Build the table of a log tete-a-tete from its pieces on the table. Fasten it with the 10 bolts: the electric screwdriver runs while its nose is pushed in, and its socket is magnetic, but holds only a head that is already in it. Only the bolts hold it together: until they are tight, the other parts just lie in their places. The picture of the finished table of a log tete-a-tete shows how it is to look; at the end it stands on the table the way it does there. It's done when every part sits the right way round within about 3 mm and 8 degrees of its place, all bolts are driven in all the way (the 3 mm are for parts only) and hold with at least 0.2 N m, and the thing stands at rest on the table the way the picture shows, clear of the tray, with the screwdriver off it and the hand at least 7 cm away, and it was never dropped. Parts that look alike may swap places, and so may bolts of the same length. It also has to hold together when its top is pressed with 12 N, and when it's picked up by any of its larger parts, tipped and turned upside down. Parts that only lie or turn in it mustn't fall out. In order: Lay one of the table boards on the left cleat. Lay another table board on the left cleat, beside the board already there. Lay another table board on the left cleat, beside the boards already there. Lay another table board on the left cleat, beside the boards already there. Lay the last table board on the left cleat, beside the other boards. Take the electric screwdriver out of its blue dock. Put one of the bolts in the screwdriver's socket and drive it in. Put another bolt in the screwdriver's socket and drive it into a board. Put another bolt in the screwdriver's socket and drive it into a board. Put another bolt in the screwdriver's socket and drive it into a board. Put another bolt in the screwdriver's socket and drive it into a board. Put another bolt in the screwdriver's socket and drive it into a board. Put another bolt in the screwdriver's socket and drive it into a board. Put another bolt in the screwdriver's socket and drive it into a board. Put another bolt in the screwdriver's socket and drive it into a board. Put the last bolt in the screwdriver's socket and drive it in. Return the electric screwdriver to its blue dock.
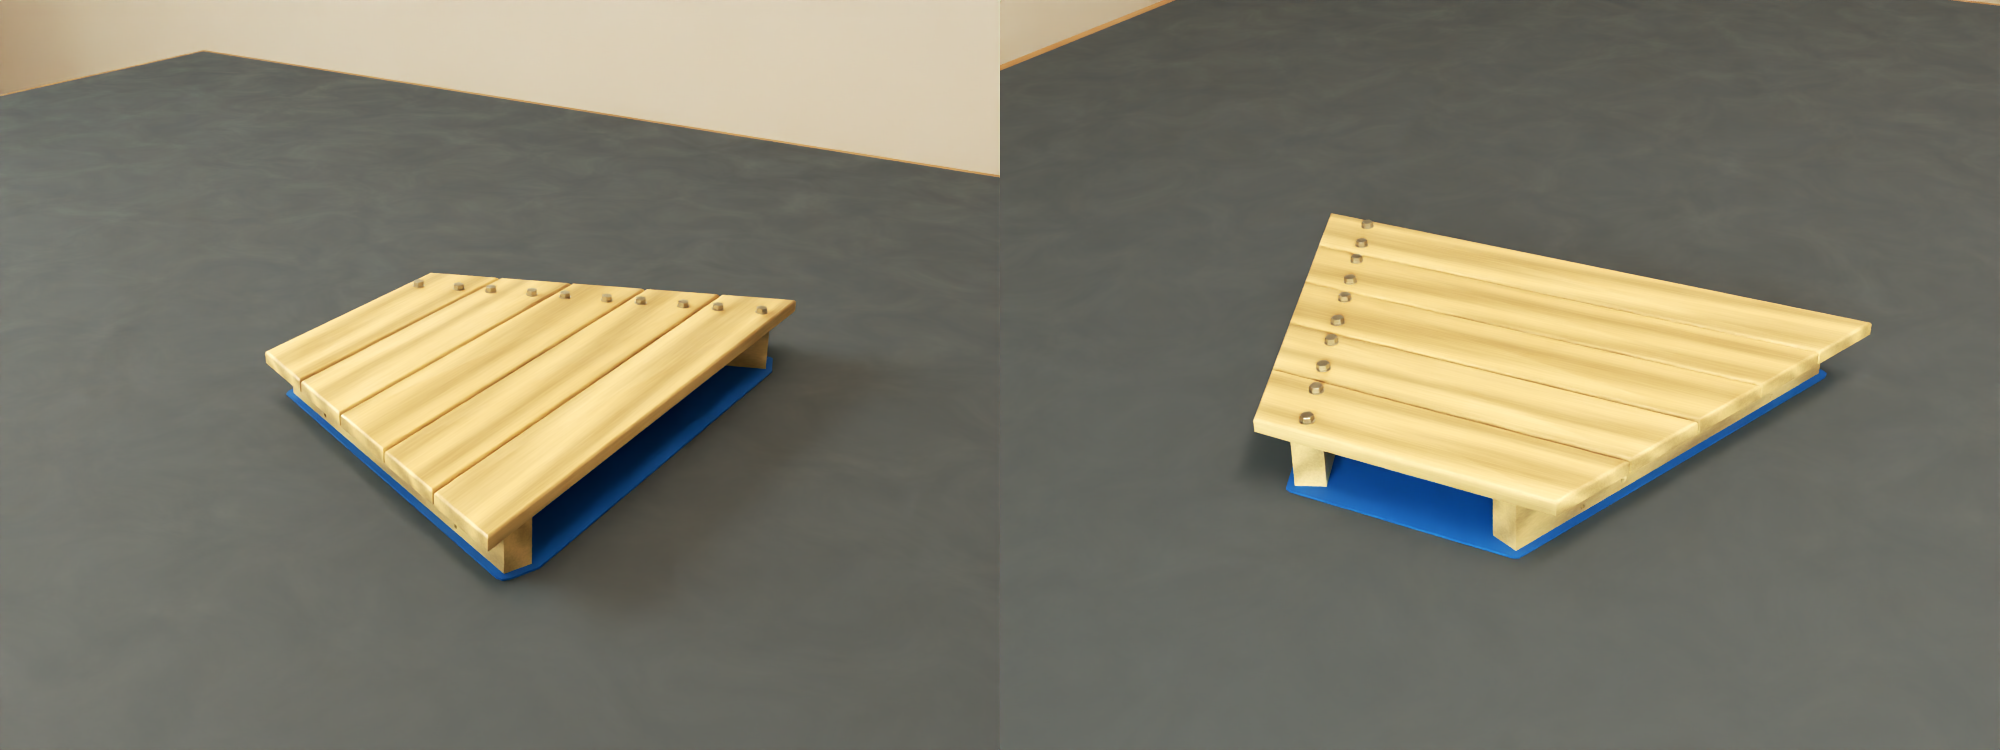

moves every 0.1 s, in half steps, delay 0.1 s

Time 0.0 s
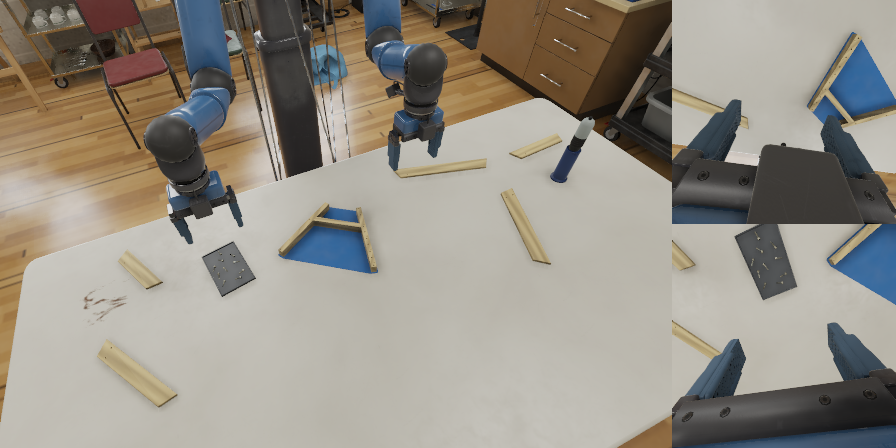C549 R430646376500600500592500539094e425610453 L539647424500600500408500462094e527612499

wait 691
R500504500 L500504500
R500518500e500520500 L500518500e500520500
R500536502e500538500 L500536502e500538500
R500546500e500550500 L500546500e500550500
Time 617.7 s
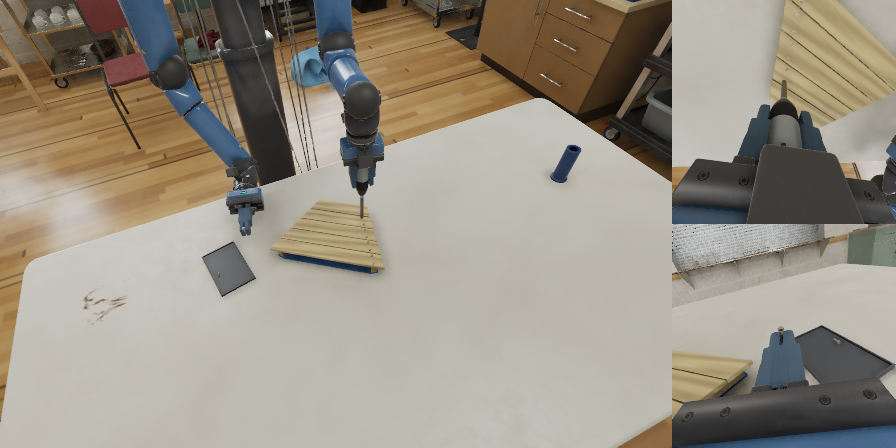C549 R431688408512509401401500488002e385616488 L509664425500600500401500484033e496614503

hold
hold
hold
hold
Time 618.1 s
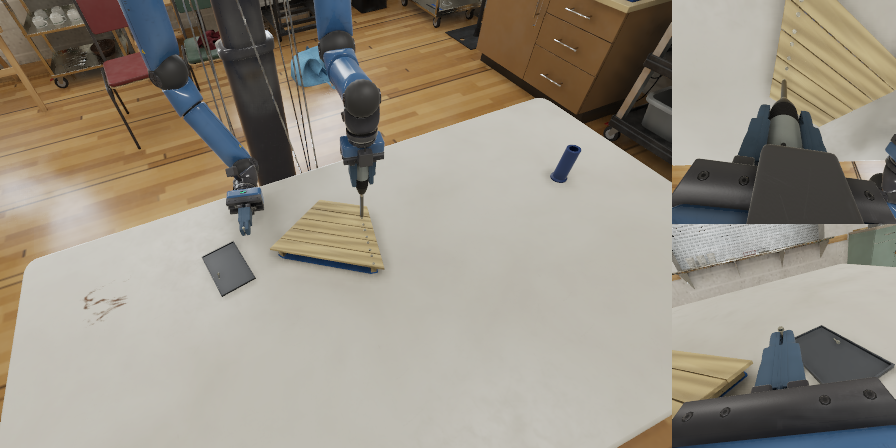C549 R431688408512509401401500488002e385616488 L509663425500600500401500484033e496613503

hold
hold
hold
hold
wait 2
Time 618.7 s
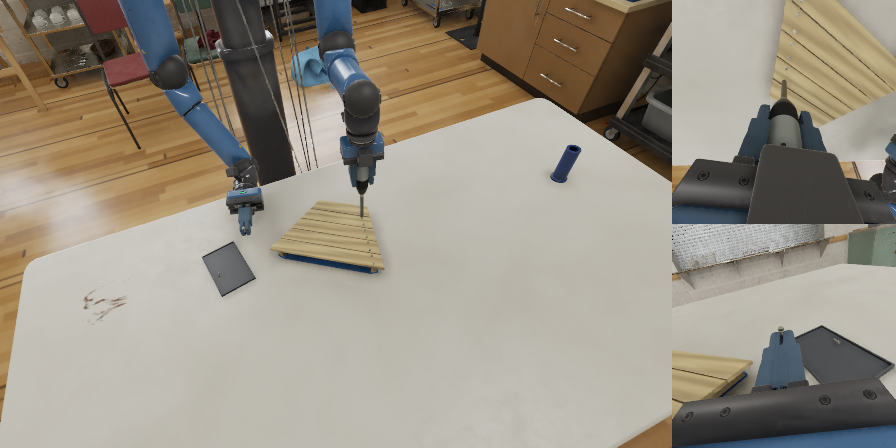C549 R431688408512509401401500488002e385616488 L509663425500600500401500484033e496613503

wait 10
L498490500
L496480500
L480472495
L462470492
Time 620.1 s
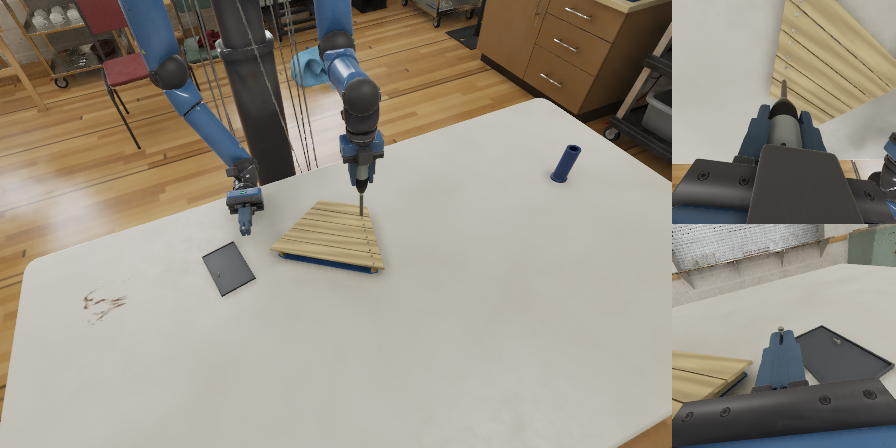C549 R431688408512509401401500488002e385616488 L508661425500600500401500484033e496613503

L439474487
L421480484
L411482482
L407480478
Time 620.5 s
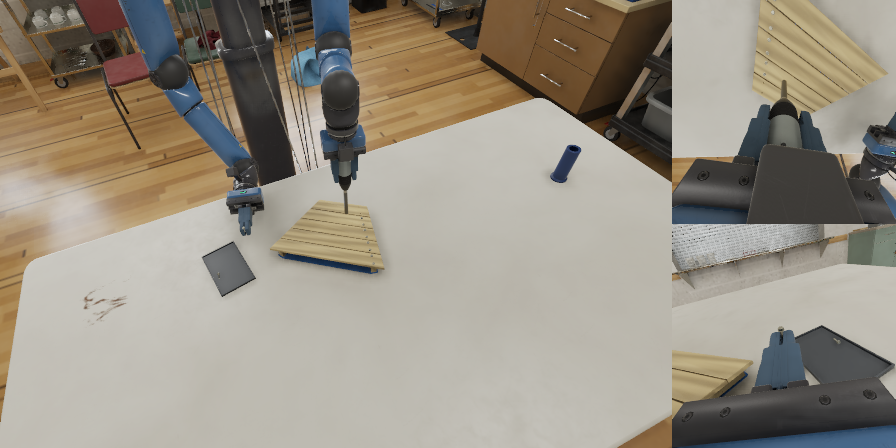C549 R431688408512509401401500488002e385616488 L495656422500600500401500484033e493613500

L407482478
L409484480
L409484480
L407482480
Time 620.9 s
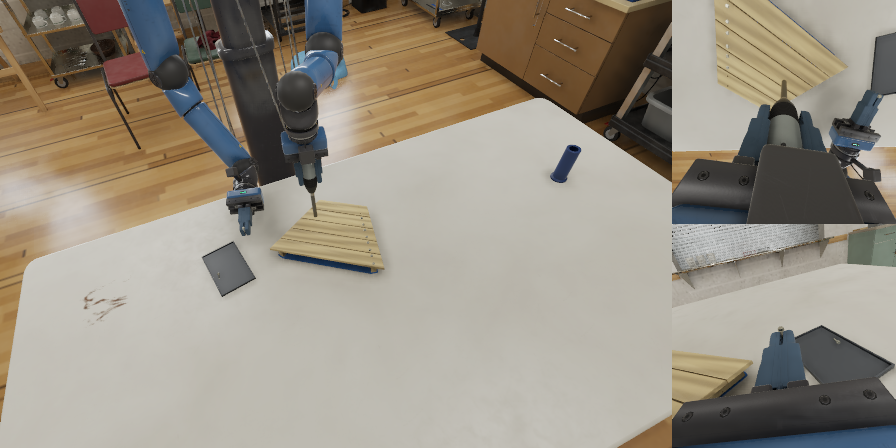C549 R431688408512509401401500488002e385616488 L475653417500600501401500484033e487611494

L409482482
L411480482
L411480482
L411482480
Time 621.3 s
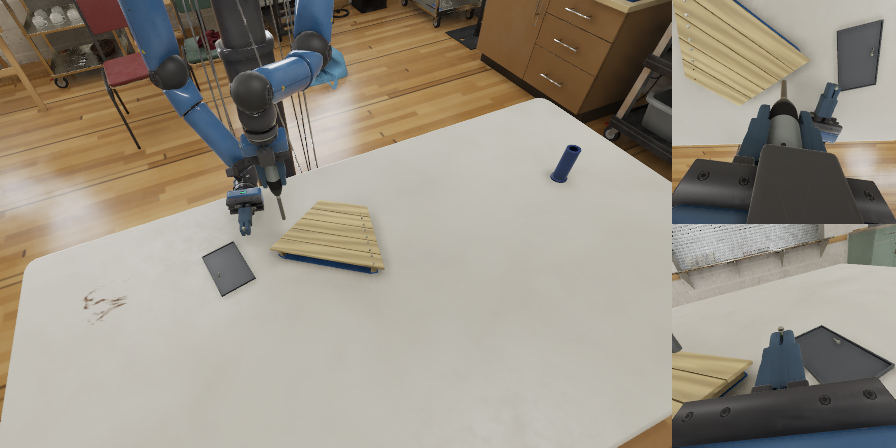C549 R431688408512509401401500488002e385616488 L454649413500600501401500484033e479607487

L421488482
L433492485
L449498490
L464502494
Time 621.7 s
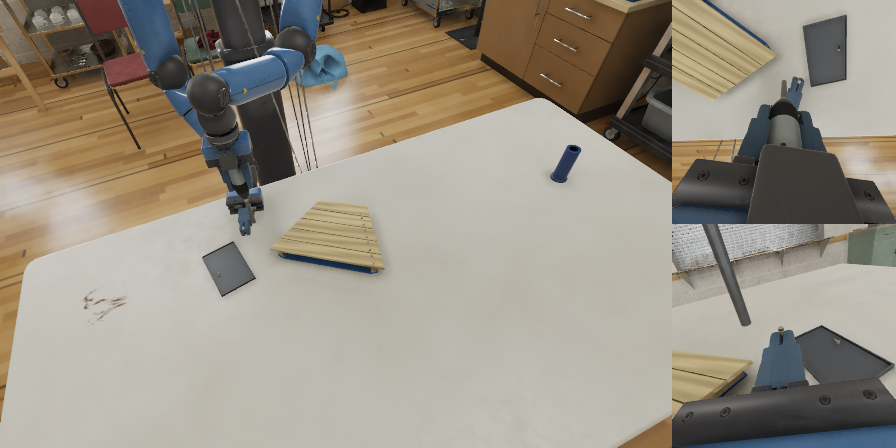C549 R431688408512509401401500488002e385616488 L437647409500600501401500484033e470601479

L478502495
L490500498
hold
hold
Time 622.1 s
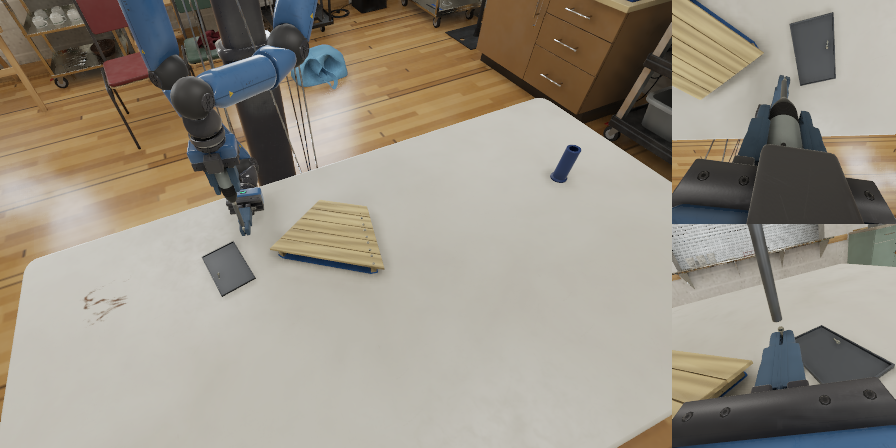C549 R431688408512509401401500488002e385616488 L431647407500600501401500484033e467599478

hold
R500498500
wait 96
L500498500
L500502500
L498504500
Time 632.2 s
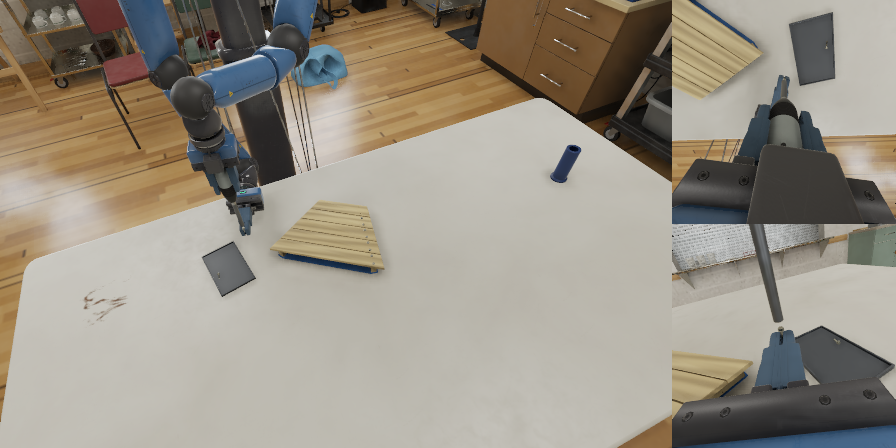C549 R431688408512509401401500488002e385616489 L431647407500600501401500484033e468599478

L498506500
L500504500
L500504500
hold
